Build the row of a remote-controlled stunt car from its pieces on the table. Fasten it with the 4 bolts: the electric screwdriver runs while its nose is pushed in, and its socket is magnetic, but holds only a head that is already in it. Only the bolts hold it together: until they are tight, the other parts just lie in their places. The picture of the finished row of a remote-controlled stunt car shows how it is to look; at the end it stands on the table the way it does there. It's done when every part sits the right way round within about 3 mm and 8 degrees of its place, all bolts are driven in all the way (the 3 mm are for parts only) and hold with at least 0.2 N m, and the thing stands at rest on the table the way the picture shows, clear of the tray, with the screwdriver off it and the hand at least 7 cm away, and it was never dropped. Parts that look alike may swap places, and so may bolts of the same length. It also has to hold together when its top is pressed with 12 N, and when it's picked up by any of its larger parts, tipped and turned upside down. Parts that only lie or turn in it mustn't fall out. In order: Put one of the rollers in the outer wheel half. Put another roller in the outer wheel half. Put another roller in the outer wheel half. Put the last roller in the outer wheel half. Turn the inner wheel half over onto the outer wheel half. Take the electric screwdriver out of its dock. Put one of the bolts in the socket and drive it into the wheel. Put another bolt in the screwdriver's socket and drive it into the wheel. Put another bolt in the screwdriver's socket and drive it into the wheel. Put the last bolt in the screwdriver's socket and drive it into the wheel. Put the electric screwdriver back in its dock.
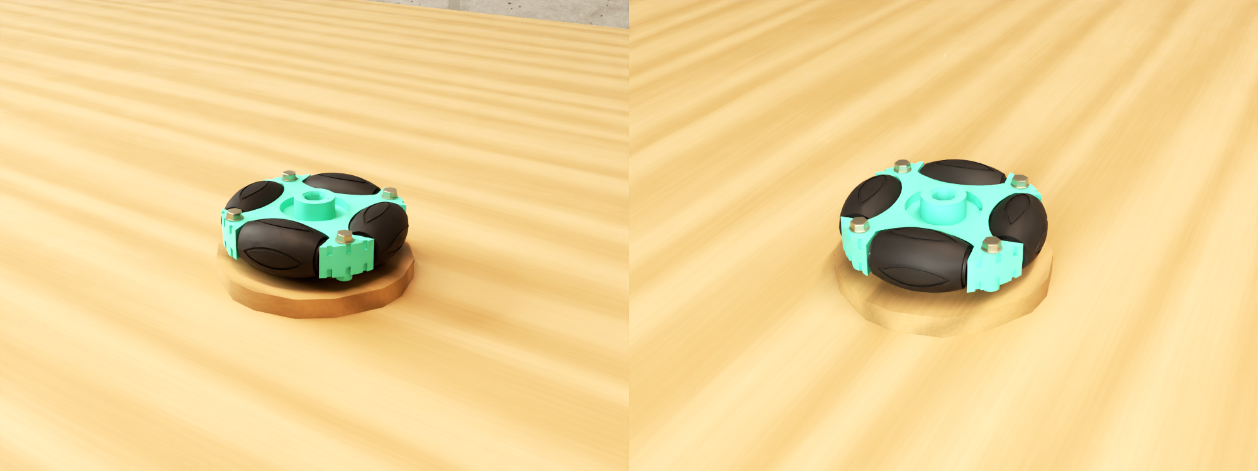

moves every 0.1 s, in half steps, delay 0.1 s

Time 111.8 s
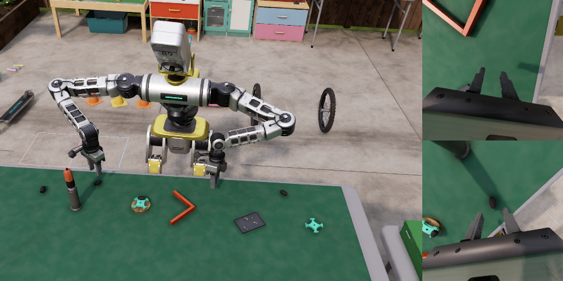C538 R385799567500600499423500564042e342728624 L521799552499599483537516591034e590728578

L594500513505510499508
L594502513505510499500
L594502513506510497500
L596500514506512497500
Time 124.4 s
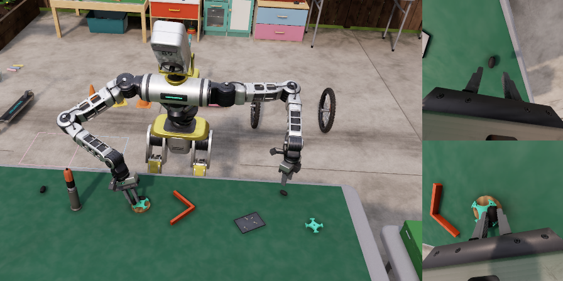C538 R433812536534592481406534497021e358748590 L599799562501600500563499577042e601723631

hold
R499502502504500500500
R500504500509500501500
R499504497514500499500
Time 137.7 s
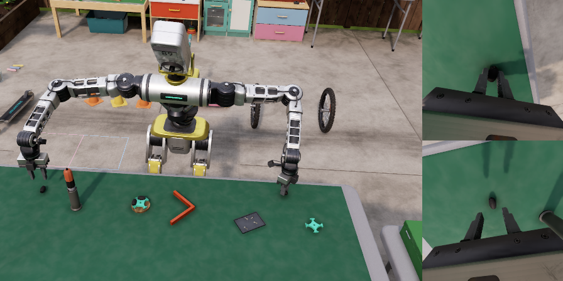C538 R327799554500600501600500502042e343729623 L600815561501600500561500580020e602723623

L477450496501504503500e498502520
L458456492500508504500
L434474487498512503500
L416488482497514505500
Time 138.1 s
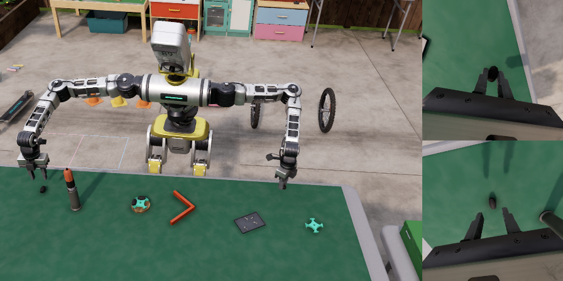C538 R327799554500600501600500502042e342729623 L594805560499600500563501578020e601724627

L407496481496518507500
L406498483496518507500
L403498484496518507500
L400498482496518507500
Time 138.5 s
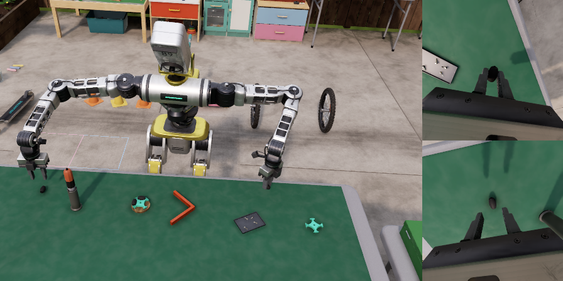C538 R327799554500600501600500502042e343729623 L575803556495600497572505569020e602723621

L399502483496518507500
L401506484496518507500
L402500483494518506500
L400494482494520506500e486502425
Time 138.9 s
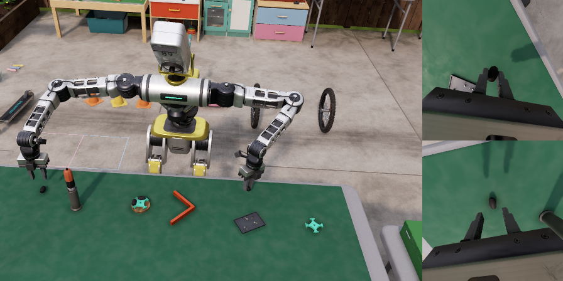C538 R327799554500600501600500502042e343729623 L552803553490599496581511558020e601725608

L401494480494518506500
L403498476494518506500e471504414
L402502478494518506500
L400504482494518506500e458508413
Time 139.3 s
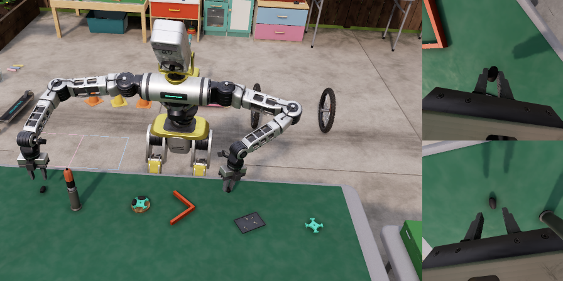C538 R327799554500600501600500502042e343727622 L530802549485599493587516546020e596726590

L401506484494518506500
L401502484493518505500
L402502485492518507500e441510427
Re499500502 L404502486492518507500
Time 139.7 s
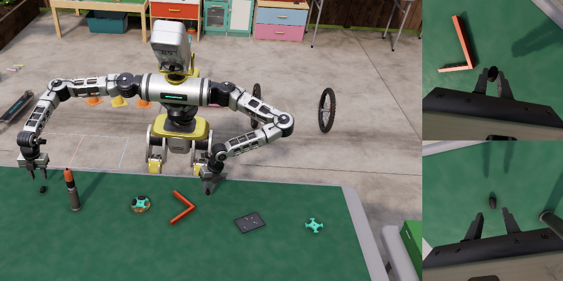C538 R327799554500600501600500502042e343728623 L508803545480598491592522532020e584729571

L405496485493518505500
L403492481493518505500
L402498483493518505500
L399498483493518505500
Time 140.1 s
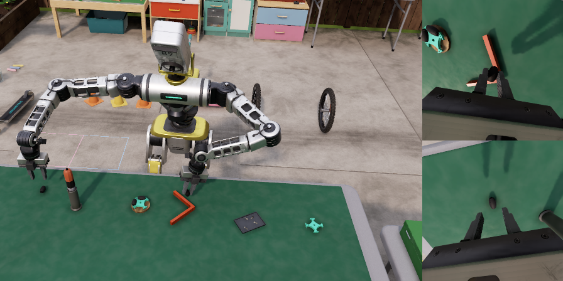C538 R327799554500600500600500502042e342728623 L486803542475596489595527518020e568730557

L399498483493518505500
L403496481490516506500
L407502481490516506500
L413508482493516505500
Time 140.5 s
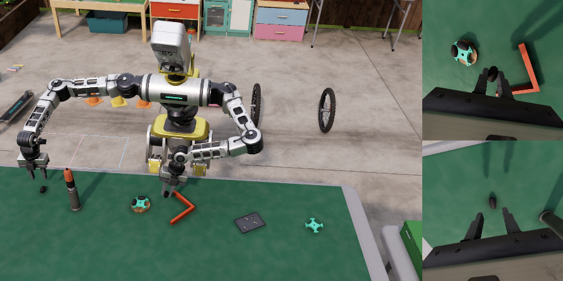C538 R327799554500600501600500502042e342728623 L464802539470594487595531503020e550733549

L429514487494512503500
L449520492494508503500
L472526496496506502500
L488526497
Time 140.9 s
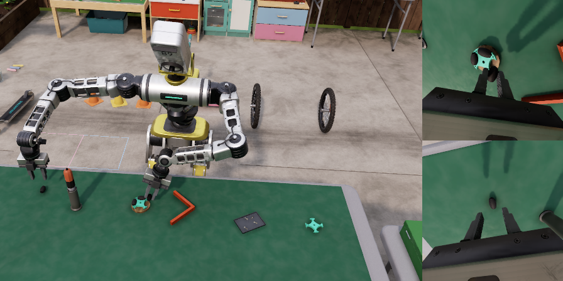C538 R327799554500600501600500502042e342728623 L448806536466593485594533492020e536736546

L496522500
L498516499
hold
hold
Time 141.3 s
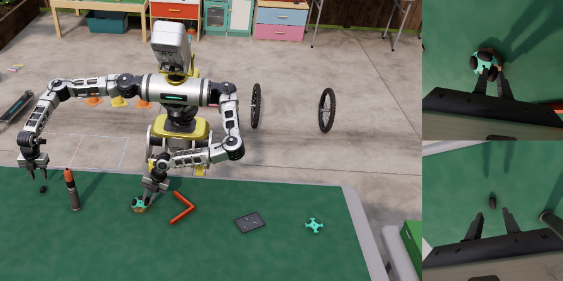C538 R327799554500600501600500502042e342728623 L446810536465593485594534491020e534739546

hold
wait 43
L499502502498500499500
L499506502497498501500
L499508502497496501500
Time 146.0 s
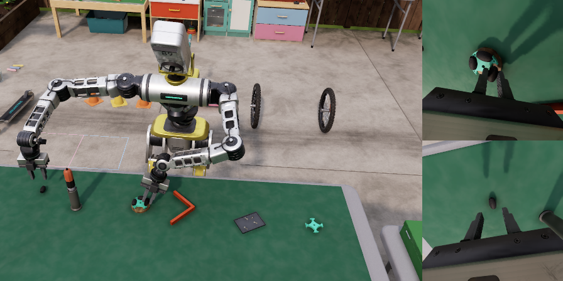C538 R327799554500600501600500502042e342728623 L446811536466593485594533491020e534739546

L500508500497498501500
L498508499
L499504502
L499502502503500499500
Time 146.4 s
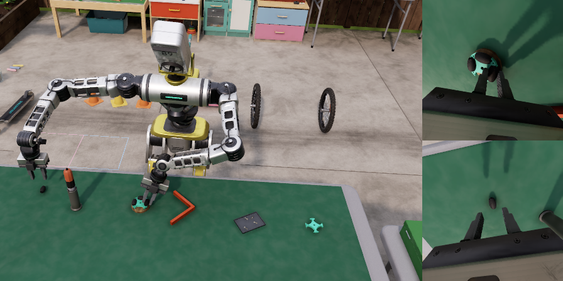C538 R327799554500600501600500502042e342728623 L445813536465592483594534492020e533741547

L499504502507500500500
L499504502511500502500
L500506500516500500500
L500506500517500498500
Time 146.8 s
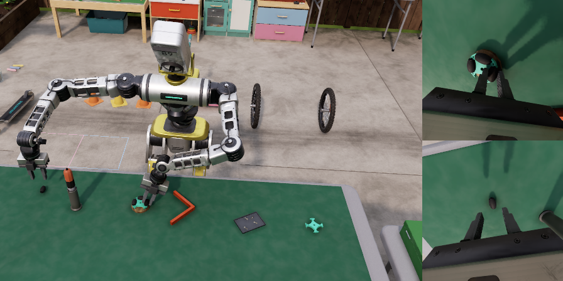C538 R327799554500600501600500502042e342728623 L445813536465593487594534493020e533741547

L500506500514500499500
L500504500512500500500
hold
hold
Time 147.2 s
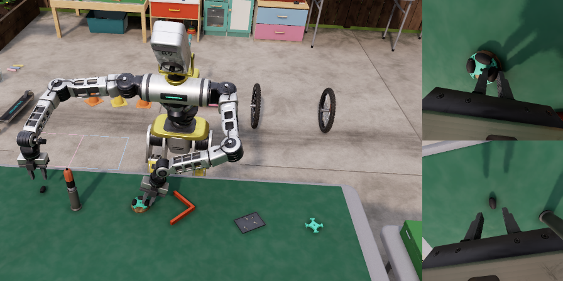C538 R327799554500600501600500502042e342728623 L445814536466594498594534497020e533742547

hold
hold
L500502500501500498514
L500502500501500498510
hold
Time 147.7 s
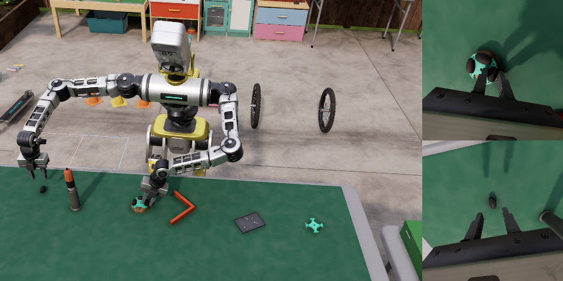C538 R327799554500600501600500502042e342728623 L445814536466594499594534498035e532742547

hold
hold
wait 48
R501512498500498500500 L500492500
R499526497 L500478500
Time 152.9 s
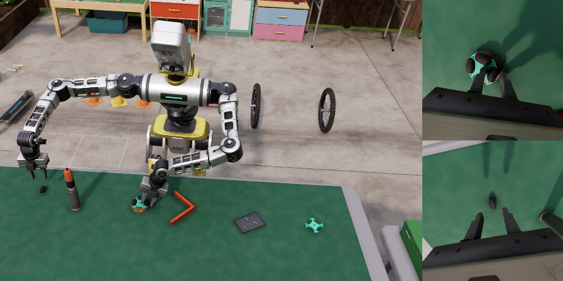C538 R327800554500600500600500502042e342728623 L445814536466594499594534498030e532742547

R498544499500496500500 L502460497
R496554502 L506446494500498500500
R496554502 L523448492503492499500
R497546501 L544460495506484497500
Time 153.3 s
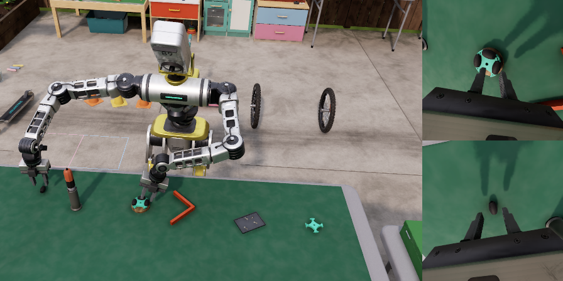C538 R327810554500600501600500504042e343730620 L446804535466594498594534499030e534738546

R500532500 L566478497509476496500
R501518498 L586492494511470497504
R501508498 L594500494512466495500
R500502500 L595504492512464495500e574488524
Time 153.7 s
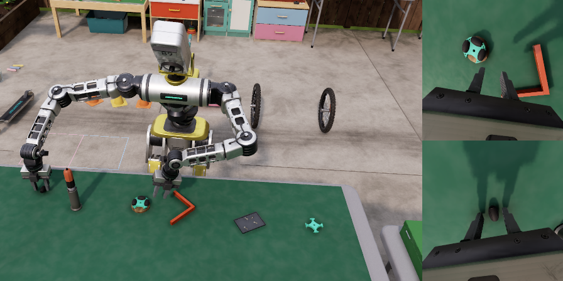C538 R327816554500600501600500504042e344733618 L463800534469595499593531520034e547734548

L594506494512464495500
L594504494512466495500
L593502491510466494500
L595504488510466494504
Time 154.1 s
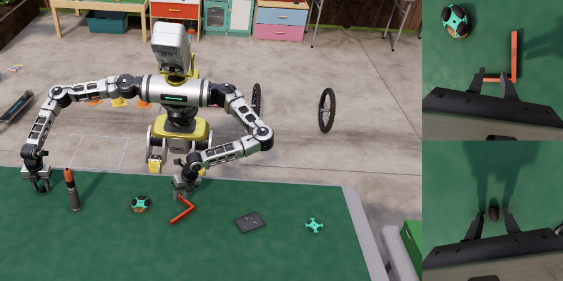C538 R327816554500600501600500504042e343734618 L483801532473596499585525547034e563732554

L597502489510466494500
L596502490510464494500
L596500490508464493500e549486544
L595500492508464493500
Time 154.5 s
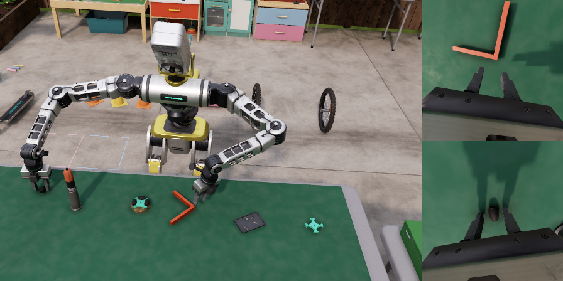C538 R327816554500600501600500504042e343734618 L505801529477597499569517570038e577731563

L595500492507464495500
L596500490509464496505
L597496489507466495500
L598494487508466493500
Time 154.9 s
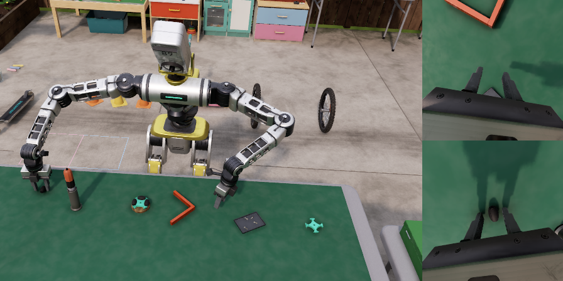C538 R327816554500600501600500504042e344733618 L526801527480598499548510587043e586728574

L596496490507464492500
L594500494506464494500
L595504495506464494500
L595508492506464494505
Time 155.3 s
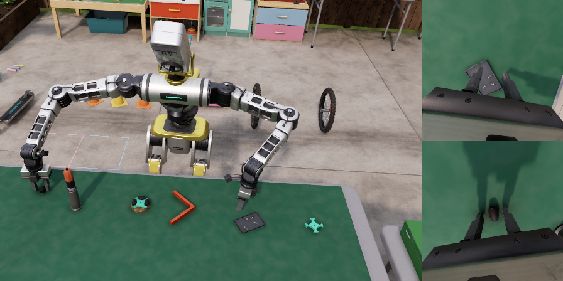C538 R327816554500600501600500504042e344733618 L548800525485599500522504597043e592727583

L594506489505464496500
L598502487505464496500e507492516
L598500487504464493500
L594500489504464493500
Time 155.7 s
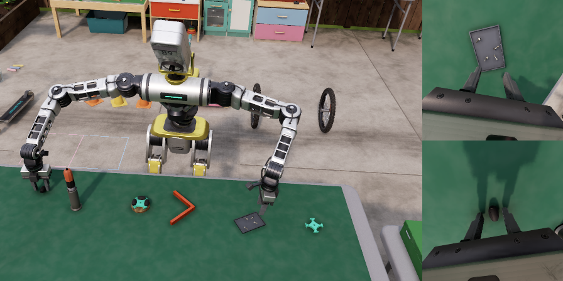C538 R327816554500600500600500504042e344733618 L569801522489599500494499600048e595726588

L592500493503464495500
L592500493503464495508
L593502491502464492500
L596502490502464492500
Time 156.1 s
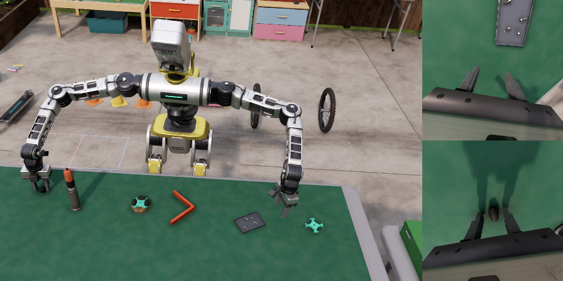C538 R327816554500600501600500504042e344732618 L590801520493600500467498594056e596726589

L596498490501464494500
L595496488501464494500
L591498490501464494500
L586498492500468496500
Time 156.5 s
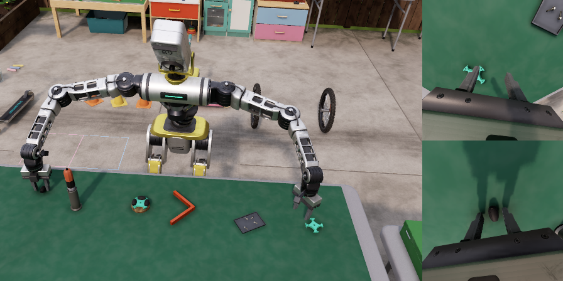C538 R327816554500600501600500504042e344732618 L611801517497600500442498581056e594727585

L566500494500476496500
L541502496500484496500
L523502497499492497500
hold
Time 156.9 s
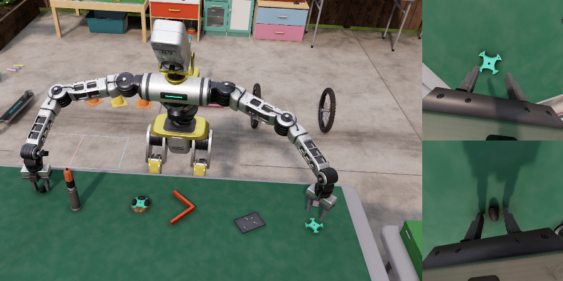C538 R327816554500600501600500504042e344732618 L624801517500600500429500570056e589730578

hold
hold
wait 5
R500502500
R501504498
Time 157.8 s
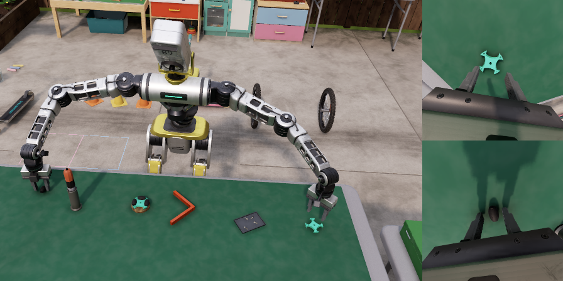C538 R327816554500600501600500504042e344732618 L624801516500600500429500570056e588730577

hold
hold
R500500500499500502495
hold
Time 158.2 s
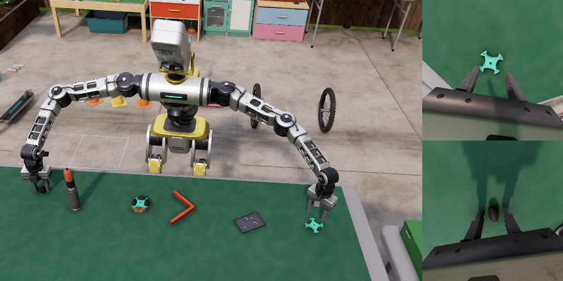C538 R327817554500600500600500504037e344733618 L624801516500600500429500570056e588730577

R499500502500500500495
hold
R500500500500500500495
R500500500
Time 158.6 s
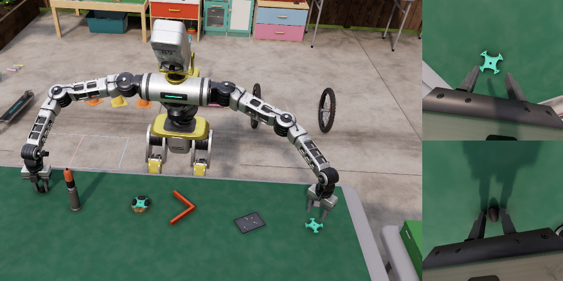C538 R327817554500600500600500504027e344732618 L624801516500600500429500570056e588730577

R500500500500500500495
hold
R500500500500500500495
hold
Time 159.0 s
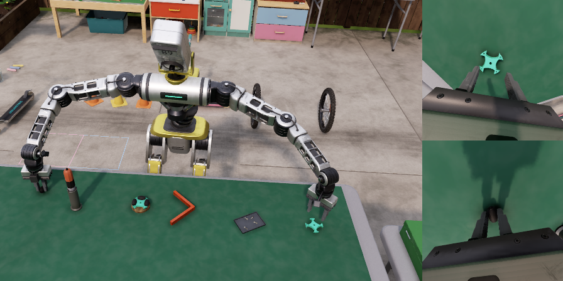C538 R327817554500600500600500504021e344732618 L624801516500600500429500570056e588730577

hold
hold
R500500500500500500495
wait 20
R500498500
R500490500
R500478500
R502464501500498500500
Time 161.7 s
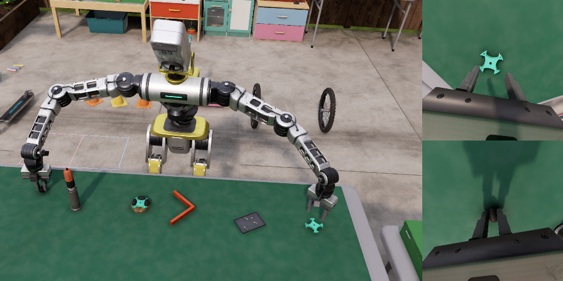C538 R327815554499600500600501504020e344732618 L624801516500600500429500570056e588730577

R507454504
R520452514501496498500
R533458526503492499500
R551472541504486500500
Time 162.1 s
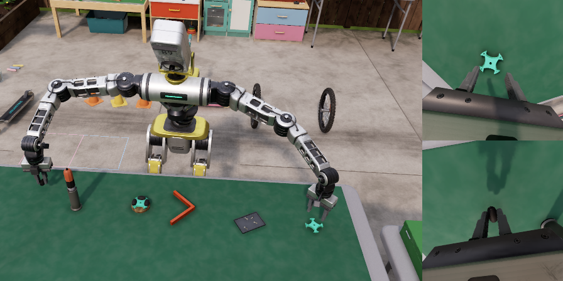C538 R330805556500600500600500507020e343728622 L624801516500600500429500570056e588730577

R562484552506482501500
R569494556506478501500
R575498554506478501500
R580498550507476500500
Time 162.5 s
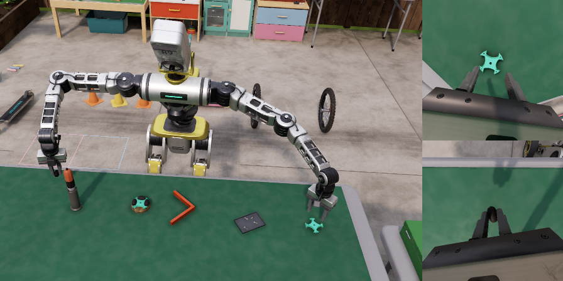C538 R344802567498600504598502522020e342723632 L624801516500600500429500570056e588730577

R585498544507474500500
R587500536509472501500
R589502526510470499500
R589504505510468499500
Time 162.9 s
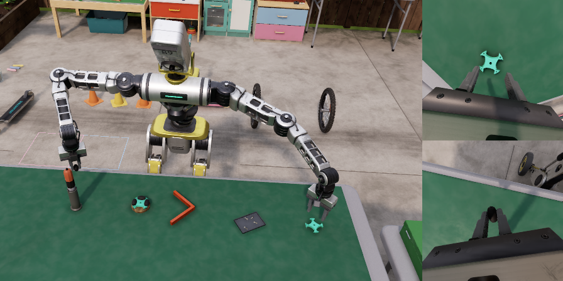C538 R363802576496600509591500542020e342721635 L624801516500600500429500570056e588730577

R588504488510466499500
R583500472510466499500
R578498460510468499500e517546410
R575498451511470497500
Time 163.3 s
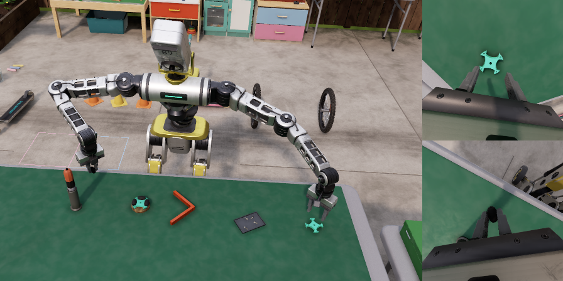C538 R382802572493599515577495563020e343730622 L624801516500600500429500570056e588730577

R574498448511470497500
R577498447509468496500
R578498445509468496500
R575502442509470496500
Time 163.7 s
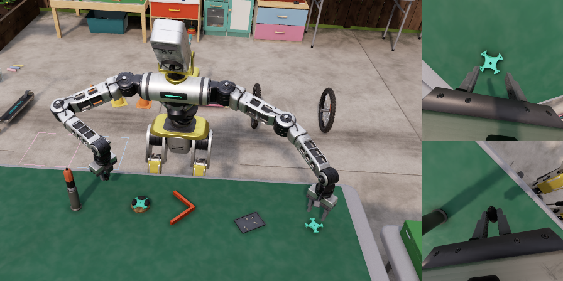C538 R399802560491597521560488579020e350739600 L624801516500600500429500570056e588730577

R573506441509470496500
R572504442509470496500
R572500442510470494500
R574498443510470494500e579496427
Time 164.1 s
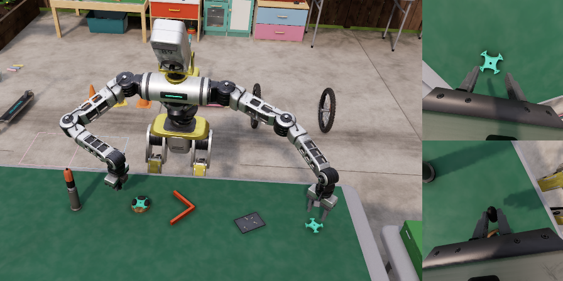C538 R415802547489596527539479590020e365745581 L624801516500600500429500570056e588730577

R573498445510470494500e582480429
R570500446510472494500
R564506454508476493500
R551518467506480494500
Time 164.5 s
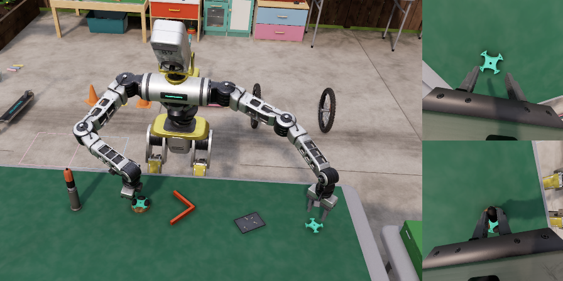C538 R431802534487594533518470594020e383743566 L624801516500600500429500570056e588730577

R536524477505486496500
R520528486
R508528493500498500500
R503522499
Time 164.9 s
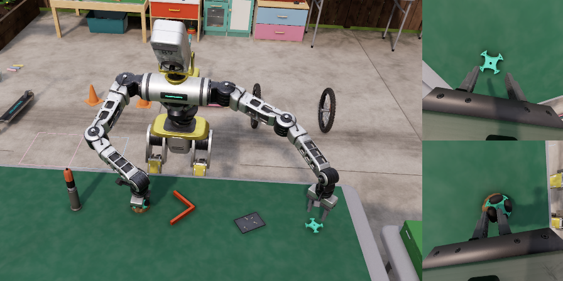C538 R438808530486593534509467594020e395745561 L624801516500600500429500570056e588730577

R502514501
R500508500
hold
hold
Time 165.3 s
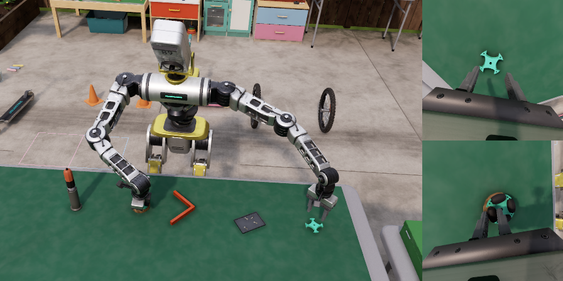C538 R438810530486593534509467594020e396746562 L624801516500600500429500570056e588730577

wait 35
R500504500501498498500
R500508500500498496500
R502510501
R502508501
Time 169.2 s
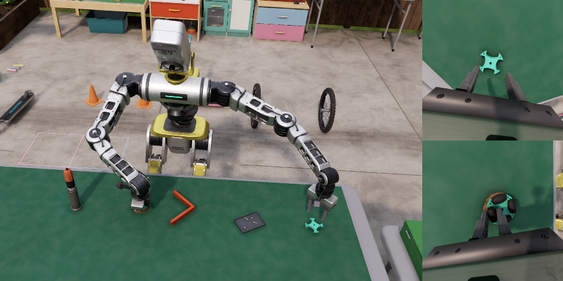C538 R438811530487593534507466594020e396747562 L624801516500600500429500570056e588730577

hold
R503502499501500498500
R503504499501500494500
R503506499500500488500
